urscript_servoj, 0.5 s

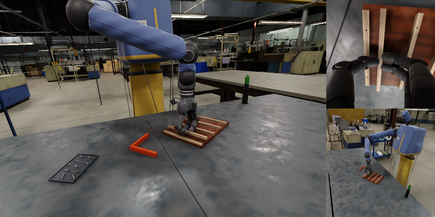R joints 77 17 -107 87 -69 -12 39, 735 -1 27, 1 -2 -100, -50 86 -2, 4, tips 0 -15 158, 15 12 160, -15 12 160. Torso joints 839. Base. Camera 1343 -292 374, -91 27 -31, 30 95 -6
servoj([1.3443, 0.2969, -1.8762, 1.5134, -1.2055, -0.2164, 0.6846])
rq_move(248)
set_thumb([0.000, -0.015, 0.158])
set_index([0.015, 0.012, 0.160])
set_middle([-0.015, 0.012, 0.160])
set_torso([0.839])
set_base([0.000, 0.000, 0.0000])

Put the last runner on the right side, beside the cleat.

servoj([1.3352, 0.2967, -1.8772, 1.5044, -1.1985, -0.2203, 0.6844])
rq_move(255)
set_thumb([0.000, -0.013, 0.157])
set_index([0.015, 0.009, 0.159])
set_middle([-0.015, 0.010, 0.159])
